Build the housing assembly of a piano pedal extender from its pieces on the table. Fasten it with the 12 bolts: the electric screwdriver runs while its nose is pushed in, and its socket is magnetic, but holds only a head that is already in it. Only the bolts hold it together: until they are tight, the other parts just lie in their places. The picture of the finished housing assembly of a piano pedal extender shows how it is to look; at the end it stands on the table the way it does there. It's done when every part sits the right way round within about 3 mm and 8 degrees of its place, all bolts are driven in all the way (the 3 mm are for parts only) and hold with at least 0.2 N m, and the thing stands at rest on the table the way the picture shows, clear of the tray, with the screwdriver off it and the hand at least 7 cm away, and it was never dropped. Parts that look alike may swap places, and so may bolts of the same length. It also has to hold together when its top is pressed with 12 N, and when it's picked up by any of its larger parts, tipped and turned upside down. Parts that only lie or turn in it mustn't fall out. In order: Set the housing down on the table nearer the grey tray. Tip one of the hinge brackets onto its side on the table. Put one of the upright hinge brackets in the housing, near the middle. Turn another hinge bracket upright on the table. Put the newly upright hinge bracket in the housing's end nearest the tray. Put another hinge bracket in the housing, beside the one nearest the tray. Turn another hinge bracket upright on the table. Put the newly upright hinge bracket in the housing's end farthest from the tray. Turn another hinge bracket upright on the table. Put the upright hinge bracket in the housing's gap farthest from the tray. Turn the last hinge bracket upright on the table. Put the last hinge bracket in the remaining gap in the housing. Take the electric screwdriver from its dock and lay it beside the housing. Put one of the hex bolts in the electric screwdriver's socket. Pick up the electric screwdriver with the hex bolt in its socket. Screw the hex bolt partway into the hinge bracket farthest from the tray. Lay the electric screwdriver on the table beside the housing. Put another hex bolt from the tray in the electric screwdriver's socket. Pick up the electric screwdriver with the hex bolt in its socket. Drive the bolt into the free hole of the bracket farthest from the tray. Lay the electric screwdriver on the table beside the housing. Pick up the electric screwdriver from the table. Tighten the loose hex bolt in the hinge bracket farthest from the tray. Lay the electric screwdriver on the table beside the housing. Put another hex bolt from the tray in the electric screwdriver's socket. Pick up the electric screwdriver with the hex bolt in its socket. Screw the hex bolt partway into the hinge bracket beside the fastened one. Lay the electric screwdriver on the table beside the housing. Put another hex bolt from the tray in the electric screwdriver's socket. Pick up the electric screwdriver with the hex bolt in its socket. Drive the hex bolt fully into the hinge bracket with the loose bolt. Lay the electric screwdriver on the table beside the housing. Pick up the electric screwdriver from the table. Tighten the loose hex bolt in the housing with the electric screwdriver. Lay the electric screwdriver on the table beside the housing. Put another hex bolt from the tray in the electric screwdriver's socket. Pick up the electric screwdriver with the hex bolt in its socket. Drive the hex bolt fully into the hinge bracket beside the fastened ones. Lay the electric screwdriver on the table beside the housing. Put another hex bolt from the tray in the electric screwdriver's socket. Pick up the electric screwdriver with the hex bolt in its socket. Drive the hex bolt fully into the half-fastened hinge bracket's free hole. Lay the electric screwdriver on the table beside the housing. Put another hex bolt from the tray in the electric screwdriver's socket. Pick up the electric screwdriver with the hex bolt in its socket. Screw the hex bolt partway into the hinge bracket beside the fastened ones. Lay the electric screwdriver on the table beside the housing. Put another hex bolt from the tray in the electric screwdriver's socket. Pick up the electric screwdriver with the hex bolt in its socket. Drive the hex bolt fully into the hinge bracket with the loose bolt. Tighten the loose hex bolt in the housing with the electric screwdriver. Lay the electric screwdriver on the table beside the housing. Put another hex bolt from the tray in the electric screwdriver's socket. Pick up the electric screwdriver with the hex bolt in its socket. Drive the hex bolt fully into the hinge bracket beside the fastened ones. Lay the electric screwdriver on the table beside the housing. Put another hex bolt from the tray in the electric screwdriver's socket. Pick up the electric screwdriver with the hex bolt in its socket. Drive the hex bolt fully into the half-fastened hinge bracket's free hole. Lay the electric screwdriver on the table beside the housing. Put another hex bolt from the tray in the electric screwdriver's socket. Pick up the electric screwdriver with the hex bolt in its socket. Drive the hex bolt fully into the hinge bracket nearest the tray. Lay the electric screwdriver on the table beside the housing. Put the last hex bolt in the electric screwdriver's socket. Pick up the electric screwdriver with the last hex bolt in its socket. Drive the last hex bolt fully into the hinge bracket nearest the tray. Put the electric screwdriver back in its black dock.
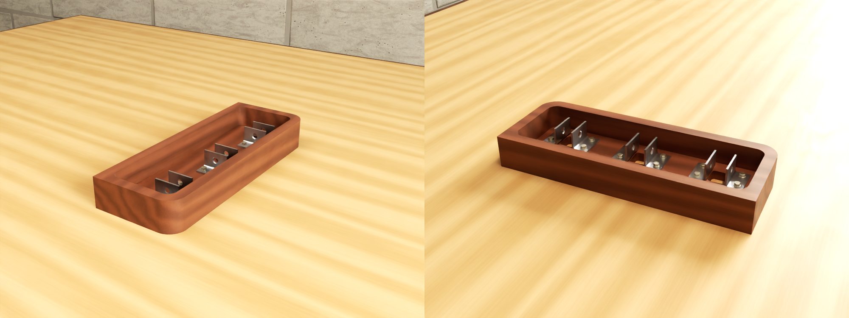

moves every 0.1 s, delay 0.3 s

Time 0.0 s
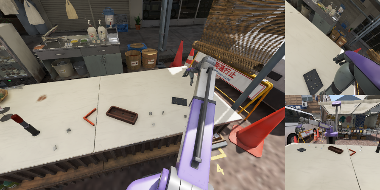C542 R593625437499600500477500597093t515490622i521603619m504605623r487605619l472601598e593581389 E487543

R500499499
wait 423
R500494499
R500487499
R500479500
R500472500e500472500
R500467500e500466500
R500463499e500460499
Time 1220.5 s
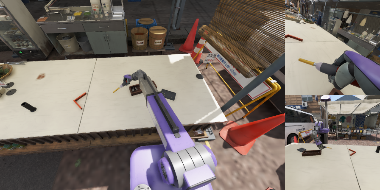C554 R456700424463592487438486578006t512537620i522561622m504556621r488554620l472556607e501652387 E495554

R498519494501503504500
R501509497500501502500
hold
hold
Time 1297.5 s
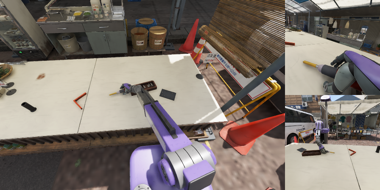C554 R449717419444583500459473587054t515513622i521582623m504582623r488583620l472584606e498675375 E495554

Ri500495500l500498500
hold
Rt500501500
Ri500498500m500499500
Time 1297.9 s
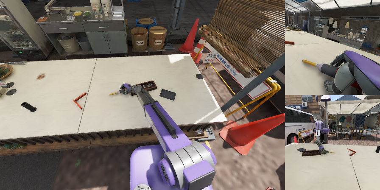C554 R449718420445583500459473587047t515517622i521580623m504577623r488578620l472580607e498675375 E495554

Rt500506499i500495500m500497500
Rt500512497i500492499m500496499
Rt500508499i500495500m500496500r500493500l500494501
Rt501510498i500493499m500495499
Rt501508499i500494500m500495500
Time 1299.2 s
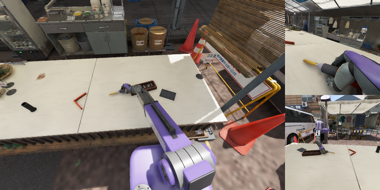C554 R449718420445583500459473587028t515526621i521569623m504568622r487568620l472570608e498675375 E495554

Rm500497499r500498500l500498500
Rt501509497i500496499m500497499
R501498499t501509497i500495499m500498500r500498500l500497500
Rm500498500
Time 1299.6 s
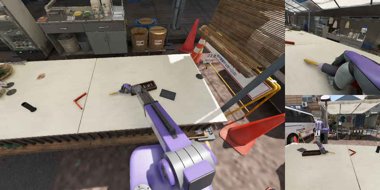C554 R449718420445583500459473587017t515534620i521565622m504566622r488565620l472567608e498675375 E495554

Rr500499500
Rm500499500r500499500
Rt502510497i500494499m500499500l500499500
Rr500499500
Rr500499500
Ri499493499m500499500r500498500l500499500
hold
Rt501511497m500499500l500499500
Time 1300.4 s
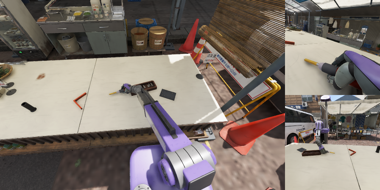C554 R449718420445583500459473587014t515535620i521566622m504562621r488562620l473564608e498675375 E495554

Rt502511496i500492498m500499500r500499500l500499500
Rm500498500l500499500
Rt502512496i500491498r500499500l500498500
Rl500499500
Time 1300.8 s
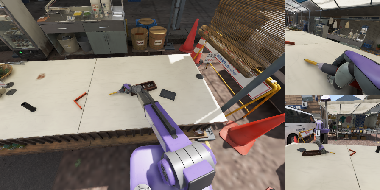C554 R449718419445583500459473587014t515535621i520566623m504561621r488560620l473563608e498675375 E495554

hold
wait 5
R501491499
R502479499500500500500
R506466502500498497500
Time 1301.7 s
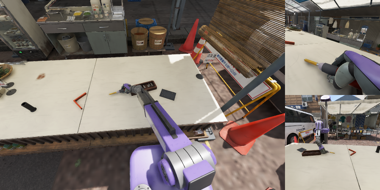C554 R449718419445583500459473587012t515535621i521565623m504559621r488559620l473561608e498675375 E495554

R513459507501496493500
R520458513502493489500
R525460516504491486500
R526464517504489484500
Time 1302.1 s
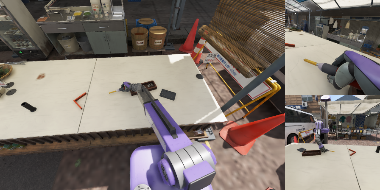C554 R450710420447585499457474586012t514535621i521565623m504559621r488559620l473561608e499669375 E495554

R525468516505488484500
R522470515506488484500
R519472514507489484500
R516473512507489484500
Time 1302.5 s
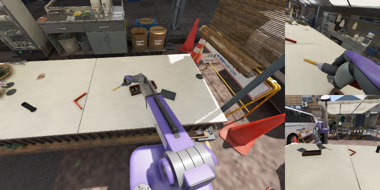C554 R459697426463593498443479579012t514535621i521565623m504559621r488559620l473561608e502653382 E495554

R514475511507489485500
R513477509508489485500
R513480508509489485500
R513482505509488485500
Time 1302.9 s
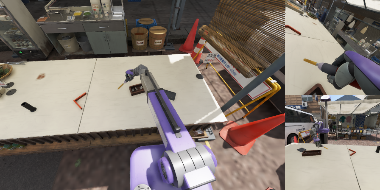C554 R467687431483599502428486568012t514535621i521565623m504559621r488559620l473561608e504640389 E495554

R512483503509488486500
R511485501510489486500
R511486499511489487500
R512488498511489487500
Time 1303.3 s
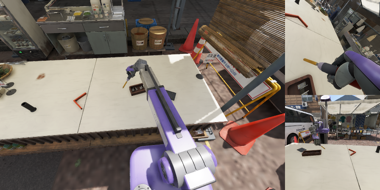C554 R472681435502599513417495555012t515536621i521565623m504559621r488559620l473561608e503631391 E495554

R514489498512489487500
R515491497512489488500t502512496m500499500r500499500l500499500
R517492495512489488500
R520494494513489489500i500491499
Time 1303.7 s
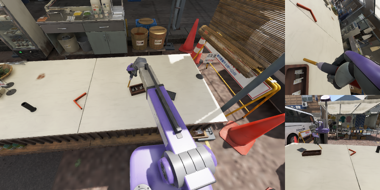C554 R477676435516595528409503542011t515536621i521565623m504559621r488559620l473561608e502626389 E495554

R524496493514489489500
R527500493513489490500t501511496i500490498
R529503493512490491500
R526507494509493494500
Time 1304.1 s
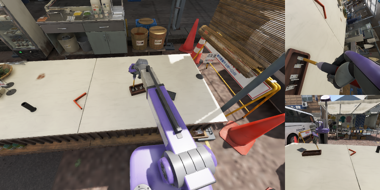C554 R483674435524585546405511530011t515537621i521566623m504558621r488559620l473560608e504625383 E495554

R519511496505496496500
R511509498502498498500
hold
R502500498t502512495
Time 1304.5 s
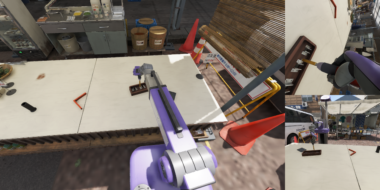C554 R493676433526575561404517520010t515536621i521565623m504558621r488558620l473560608e512628376 E495554

hold
hold
Rt502511496
hold
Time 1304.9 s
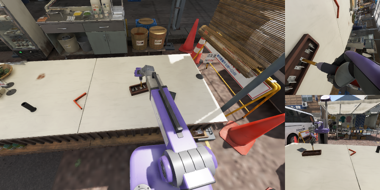C554 R495678433526574562404518519010t515537621i521565623m504558621r488558620l473560608e514631375 E495554

hold
hold
hold
hold
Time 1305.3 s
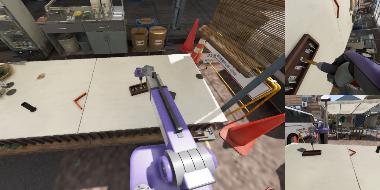C554 R495678433526574562404518519010t516537621i521565623m504558621r488558620l473560608e514631375 E495554

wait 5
Rt501511496
hold
hold
hold
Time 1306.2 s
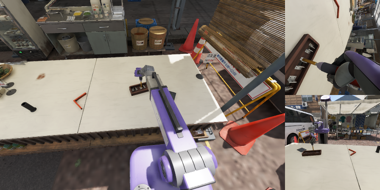C554 R495678433526574562404518519010t516537621i521565623m504558621r488558620l473560608e514631375 E495554

hold
hold
hold
hold
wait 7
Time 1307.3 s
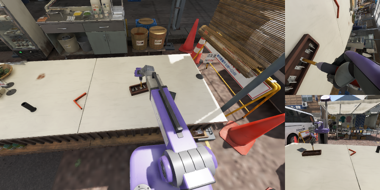C554 R495678433526574562404518519010t516537621i521565623m504558621r488558620l473560608e514631375 E495554

hold
hold
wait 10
R500498499501500500500
R499499498504500500500
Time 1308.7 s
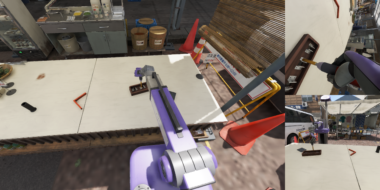C554 R495678433526574562404518519010t516537621i521565623m504558621r488558620l473560608e514631375 E495554

R497501497506499500500
R496503495508499499500
R496504495508499499500
R498506496
R500508498502500500500
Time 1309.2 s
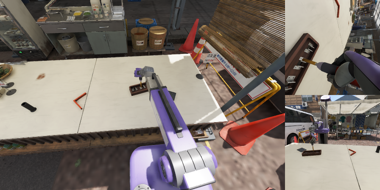C554 R494678433526571565404517520010t516537621i521565623m504558621r488558620l473560608e513632373 E495554

R501508499
R501507499
R501504499
R501502499
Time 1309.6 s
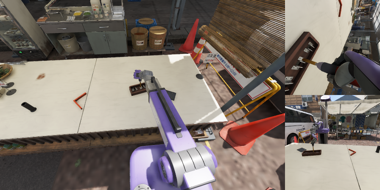C554 R493681432527566570404517521010t516537621i521565623m504558621r488558620l473560608e512636369 E495554

hold
hold
hold
hold
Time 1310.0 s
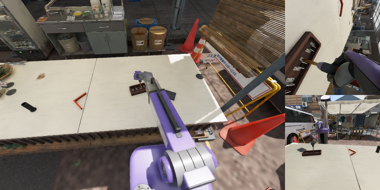C554 R493684432527566570404517521010t516537621i521565623m504558621r488558620l473560608e512639370 E495554

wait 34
R500499500
hold
R500500500
hold
R501500499
hold
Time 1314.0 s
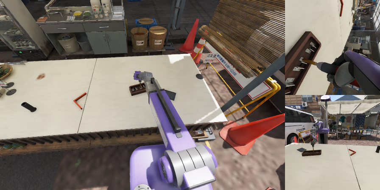C554 R493684433527566570404517521010t516537621i521565623m504558621r488558620l473560608e512639370 E495554

hold
hold
R501500499
hold
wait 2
